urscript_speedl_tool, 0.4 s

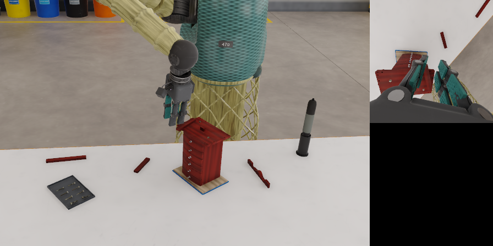R -17 609 1142, -10 97 20, -45 -23 86, 28. Base. Camera 854, 1 49 87, 100 -3 0

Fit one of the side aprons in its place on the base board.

speedl(in_tool([-0.005, -0.018, 0.004, 0.31, 0.09, -0.63]), a=5)
rq_move(192)
set_base([0.000, 0.000, 0.000])
